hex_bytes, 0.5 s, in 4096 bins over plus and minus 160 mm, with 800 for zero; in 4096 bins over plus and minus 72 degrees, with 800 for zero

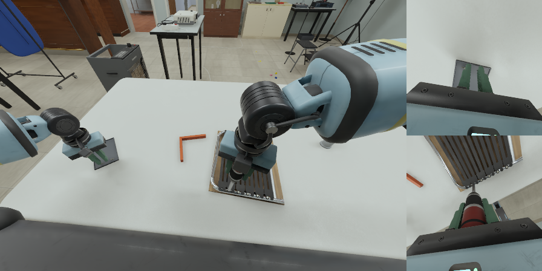R 93 347 164, -2 100 -4, 91 1 -42, 37. L -417 488 283, 3 100 -4, -85 1 -53, 16. Base. Head 5 50. Camera 533, 0 76 65, 100 0 0

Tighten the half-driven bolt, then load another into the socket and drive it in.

800800800800800800C5976A8D28658017C4813DAB800800800800800
